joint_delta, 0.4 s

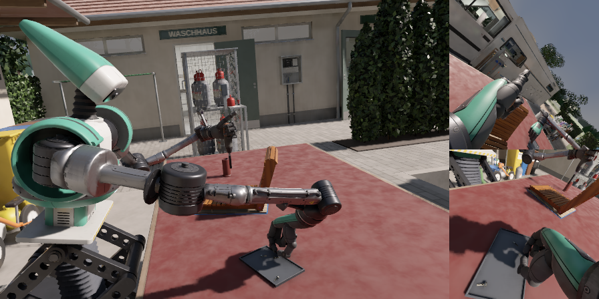R joints 87 25 -87 32 120 -99 -93, 559 -225 12, -30 -9 -95, -27 96 0, 0, tips 17 36 106, 18 58 108, 6 44 74, -10 40 66, -21 39 59. L joints 19 45 15 98 129 -58 16, 529 288 281, -1 -100 5, -99 0 -16, 0, tips 65 -96 79, 21 -40 74, 5 -41 76, -11 -35 72, -28 -43 75. Torso joints 181. Base. Camera 361 -936 481, 11 97 -22, 99 -14 -9

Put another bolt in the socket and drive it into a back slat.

R493500502498498505496499t500500500i500500500m500500500r500500500l500500500 L500503500502498501501501t499500500i500500497m500500497r500499496l500500499 B500500500
